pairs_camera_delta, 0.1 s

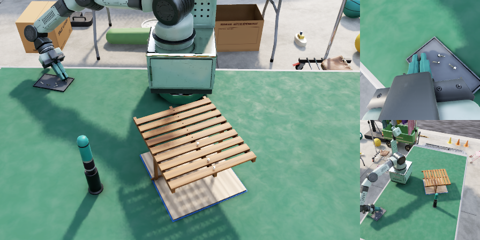R -507 -188 1503, 53 85 4, -72 47 -51, 7. Camera 910, 0 -73 -68

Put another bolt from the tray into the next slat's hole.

position x=+0 y=+0 z=+0 grip=-7
